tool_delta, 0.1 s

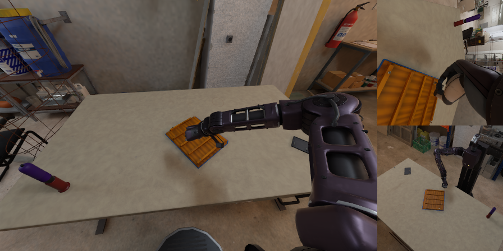R 24 486 392, 7 84 54, -97 17 -15, 0, tips 15 34 90, 16 45 91, 6 37 56, -8 35 50, -18 34 45. Base. Head -5 45. Camera 645, 0 71 70, 100 0 0

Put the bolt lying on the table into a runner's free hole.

R502501503t500502499i500499499m500500499r500500500l500500500 B500500500
